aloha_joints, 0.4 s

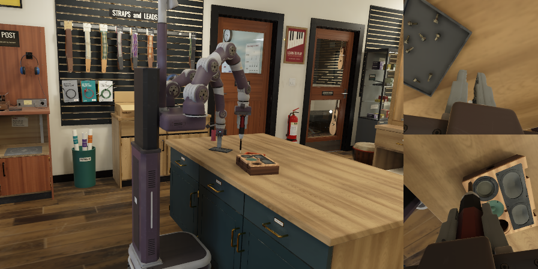R joints -19 29 15 103 0 33 -48, 431 -64 235, -1 0 -100, 91 -41 0, 31. L joints 4 59 13 99 -9 10 -28, 440 222 55, 0 3 -100, -55 -83 -3, 13. Torso joints 777. Base. Camera -626 -1690 554, 43 88 -19, 90 -43 3
[0.066, 1.026, 0.220, 1.721, -0.162, 0.173, -0.485, 0.14, -0.324, 0.514, 0.256, 1.800, 0.003, 0.572, -0.831, 0.33, 0.777, 0.000, 0.000, 0.000]

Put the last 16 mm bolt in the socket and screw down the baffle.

[0.118, 1.175, 0.169, 1.503, -0.476, 0.488, -0.466, 0.11, -0.324, 0.518, 0.262, 1.803, 0.004, 0.556, -0.823, 0.00, 0.778, 0.000, 0.000, 0.000]
